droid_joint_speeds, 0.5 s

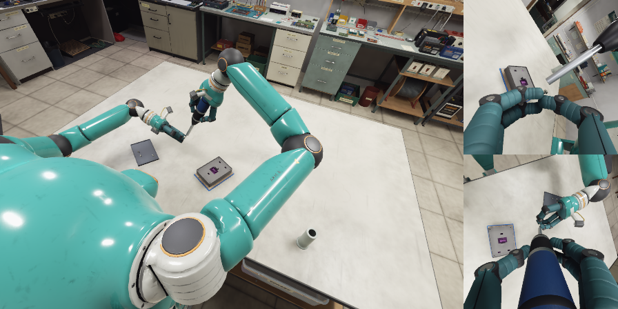R joints 92 46 -51 94 100 -84 3, 487 -7 1070, 2 45 -89, 43 80 42, 27, tips 0 -23 144, 12 21 145, -12 21 146. L joints 41 40 -22 92 109 -67 76, 474 62 921, -1 -94 -34, -61 -26 75, 0, tips 0 5 128, 12 -4 130, -12 -5 130. Torso joints 467. Base. Camera -33 -307 1530, 64 20 -74, 38 -92 8

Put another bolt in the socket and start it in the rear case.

[0.00, -0.02, -0.01, 0.05, -0.02, 0.02, 0.07, 0.90, 0.000, 0.000, 0.000, 0.000, 0.000, 0.000, 0.000, 0.000, 0.000, -0.14, -0.22, 0.17, -0.24, 0.31, -0.10, -0.43, 1.00, 0.000, 0.000, 0.000, 0.000, 0.000, 0.000, 0.000, 0.000, 0.000, 0.000, 0.000, 0.000, 0.000]
